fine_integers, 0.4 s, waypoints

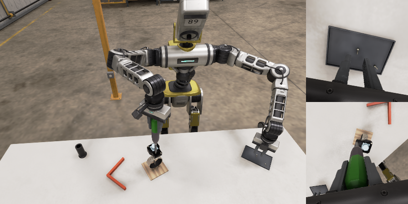R 534 -209 387, 1 0 -100, -58 -82 0, 31. L 467 371 47, 0 0 -100, 63 78 0, 25. Base. Camera 1019 -227 944, -76 2 -65, 5 100 -3
53373,-20871,38663,29915,-9532,98,3051,46747,37098,4730,10493,29563,-36,2501,0,0,0

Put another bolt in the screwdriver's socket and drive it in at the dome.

53373,-20873,38513,29914,-9535,107,87,46732,37103,4741,10494,29557,-35,2501,-1,0,0
